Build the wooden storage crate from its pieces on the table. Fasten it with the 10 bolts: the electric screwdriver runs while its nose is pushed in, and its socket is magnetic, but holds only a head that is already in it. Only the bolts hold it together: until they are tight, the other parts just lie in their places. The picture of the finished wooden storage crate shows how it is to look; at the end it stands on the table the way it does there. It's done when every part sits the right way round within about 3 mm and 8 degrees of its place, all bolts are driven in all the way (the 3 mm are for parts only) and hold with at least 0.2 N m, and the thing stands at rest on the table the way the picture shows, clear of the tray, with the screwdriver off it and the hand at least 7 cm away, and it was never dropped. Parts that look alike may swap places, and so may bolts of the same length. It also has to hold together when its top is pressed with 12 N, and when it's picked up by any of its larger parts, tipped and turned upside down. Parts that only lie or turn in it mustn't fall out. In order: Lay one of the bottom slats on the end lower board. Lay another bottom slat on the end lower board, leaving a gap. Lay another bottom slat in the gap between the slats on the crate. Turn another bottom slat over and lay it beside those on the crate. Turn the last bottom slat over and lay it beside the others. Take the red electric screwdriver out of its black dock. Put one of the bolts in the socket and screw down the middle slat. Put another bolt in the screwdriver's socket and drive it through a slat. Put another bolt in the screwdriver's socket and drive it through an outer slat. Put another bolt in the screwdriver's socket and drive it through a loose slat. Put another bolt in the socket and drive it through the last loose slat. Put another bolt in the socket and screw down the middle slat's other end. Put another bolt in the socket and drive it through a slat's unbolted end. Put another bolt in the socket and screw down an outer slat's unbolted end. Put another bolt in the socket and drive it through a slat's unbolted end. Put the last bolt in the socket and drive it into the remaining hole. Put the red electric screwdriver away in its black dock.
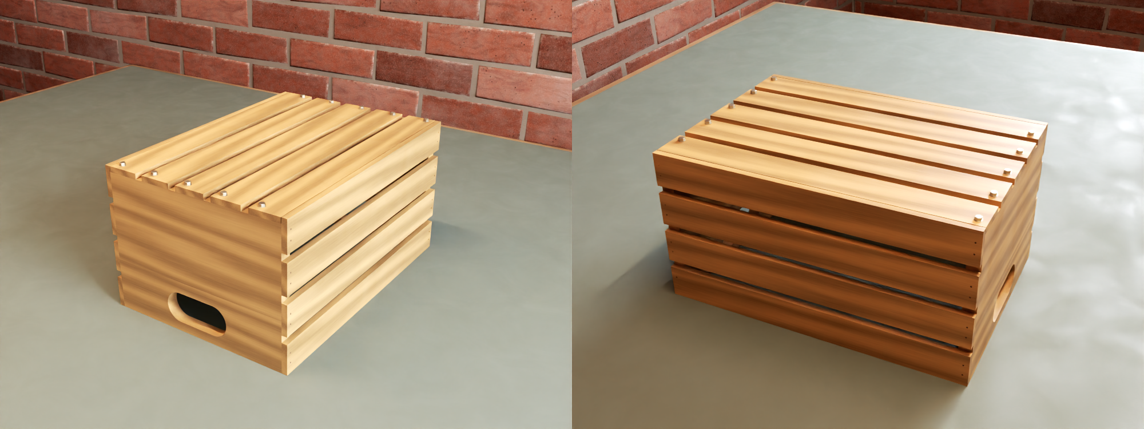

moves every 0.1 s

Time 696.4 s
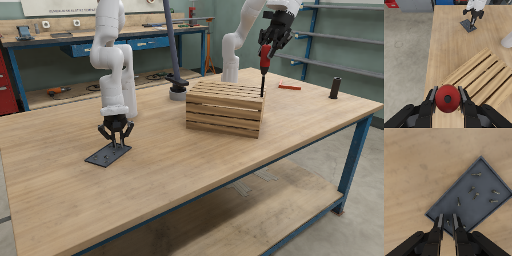C526 R428628478499600499405499470016e430474505 L565551512456585469443500582037e591472613

R500505501
R500505500
R500505500
R500500500
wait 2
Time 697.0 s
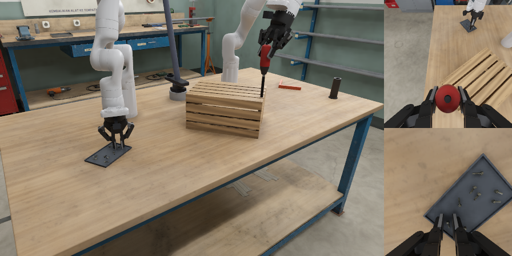C526 R428629478499600499405499470016e429475503 L565551512456585470443500582037e591472613

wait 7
R500500500500500500492
R500500500500500500492
R500500500500500500493
hold
